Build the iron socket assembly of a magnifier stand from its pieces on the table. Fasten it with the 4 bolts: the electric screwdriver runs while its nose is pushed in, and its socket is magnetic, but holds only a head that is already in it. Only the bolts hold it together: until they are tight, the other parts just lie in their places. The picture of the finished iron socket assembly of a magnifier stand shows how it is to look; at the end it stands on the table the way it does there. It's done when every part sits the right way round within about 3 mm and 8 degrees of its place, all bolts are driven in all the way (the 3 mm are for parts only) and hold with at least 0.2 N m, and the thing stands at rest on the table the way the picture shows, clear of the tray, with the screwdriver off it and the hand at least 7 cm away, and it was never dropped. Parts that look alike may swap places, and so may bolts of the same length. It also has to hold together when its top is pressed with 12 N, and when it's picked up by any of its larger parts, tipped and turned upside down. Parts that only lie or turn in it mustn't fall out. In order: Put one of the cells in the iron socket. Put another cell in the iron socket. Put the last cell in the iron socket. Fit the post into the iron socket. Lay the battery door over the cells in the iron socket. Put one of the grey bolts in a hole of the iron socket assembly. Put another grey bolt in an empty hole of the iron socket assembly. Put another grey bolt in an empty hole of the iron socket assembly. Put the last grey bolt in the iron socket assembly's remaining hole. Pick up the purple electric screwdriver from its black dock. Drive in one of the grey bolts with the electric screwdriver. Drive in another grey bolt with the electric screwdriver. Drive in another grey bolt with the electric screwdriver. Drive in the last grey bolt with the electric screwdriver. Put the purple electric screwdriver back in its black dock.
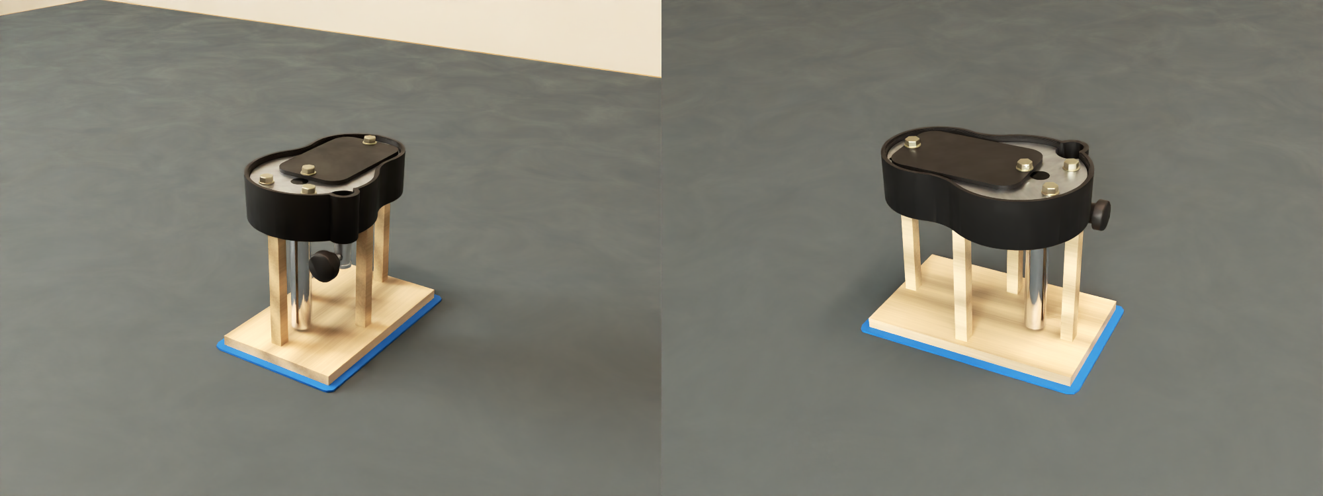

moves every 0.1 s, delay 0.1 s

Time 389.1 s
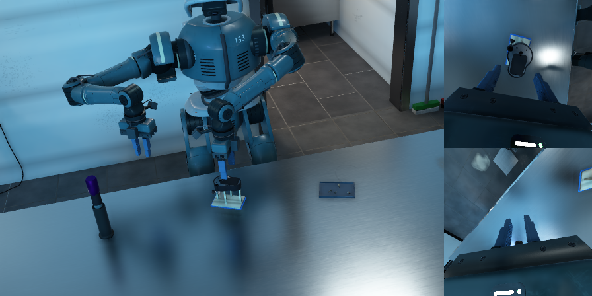C533 R409737630501600500593500463026e355698678 L479746609499600499529501596069e535677658

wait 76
L500499500
L500495500
L502491500500500500503
L510489500500501500500
L520488499500502500489
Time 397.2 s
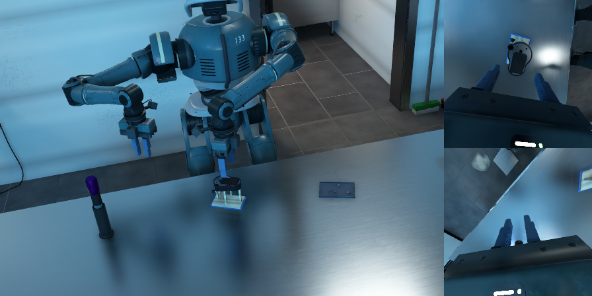C533 R409737630501600500593500463026e355698678 L480743609499600499529501596072e535676658

L535496499500504500500
L548506501500506500484
L555511501500507500500
L555510501501507500494e541500510
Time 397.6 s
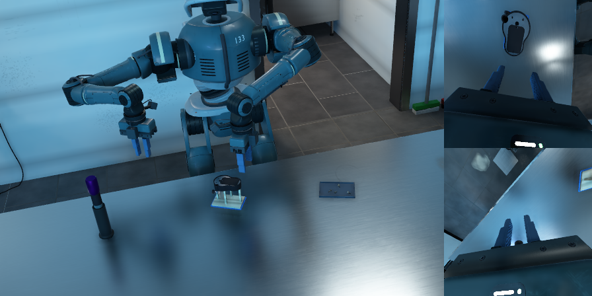C533 R409737630501600500593499463026e355698678 L497743610499600499536501593055e548673660

L554510500501507500500
L553509498500507500494
L555509497500507500500
L556510497500506499494
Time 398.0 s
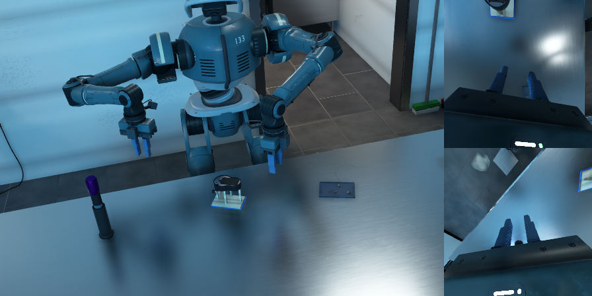C533 R409737630501600500593499463026e355698678 L520747609499600499546501589043e566674665

L556510498500506499500
L555510499501507500494e526505515
L556510498501507500500
L555510498500506500495
